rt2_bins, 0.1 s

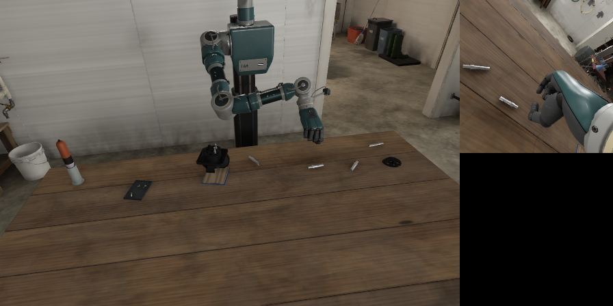R 490 202 141, -1 0 -100, 99 16 -1, 11, tips 17 28 106, 18 65 108, 6 43 74, -10 40 66, -21 39 59. Base. Camera 1436 -185 761, -83 4 -56, 9 99 -6

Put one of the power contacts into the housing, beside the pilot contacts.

0 127 129 112 128 127 130 225 128 128 128 128 128 128 128 128 128 128 128 128 128 128 128 128 128 128
